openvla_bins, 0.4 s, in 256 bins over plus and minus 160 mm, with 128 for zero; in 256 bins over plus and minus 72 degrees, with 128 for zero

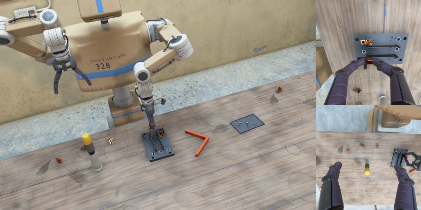R -374 -80 1225, 12 78 61, 95 -26 15, 126, tips 0 -74 146, 0 74 147. L -31 99 1397, 13 79 60, 28 55 -78, 15, tips 0 16 146, 0 -15 146. Base. Camera 1025, -12 -78 -61

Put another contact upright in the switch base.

128 128 128 128 128 128 255 128 128 128 128 128 128 133 143 139 127 127 127 0 128 128 128 128 128 128 128 128 128
